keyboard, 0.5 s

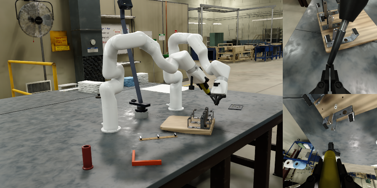R 389 285 1664, 55 76 34, -66 15 74, 33. L 501 413 1748, -35 79 -50, -82 0 58, 3. Camera 538, -1 19 98, 100 4 0

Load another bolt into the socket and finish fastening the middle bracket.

R> x33 L> d3 r1 s2 k5 e7 l7 x3
